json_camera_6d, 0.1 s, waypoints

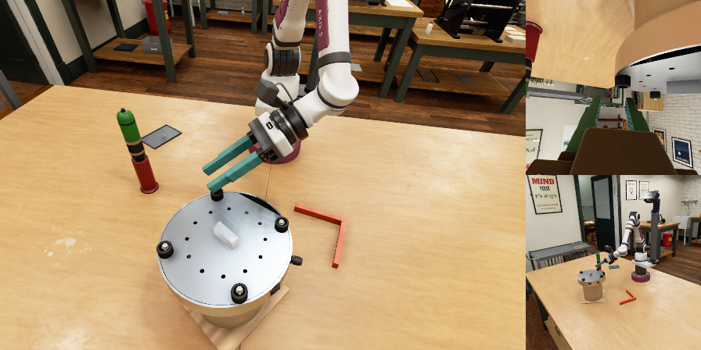R -85 2 464, -82 55 12, 33 64 -70, 34. Camera 552, 5 -72 -69
{"arm": {"position": [-0.085, 0.002, 0.464], "rotation": [0.461, 0.536, 0.707, 0.328, 0.638, -0.697], "gripper": 0.034}}

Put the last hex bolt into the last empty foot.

{"arm": {"position": [-0.104, -0.015, 0.473], "rotation": [0.502, 0.609, 0.615, 0.205, 0.607, -0.768], "gripper": 0.036}}
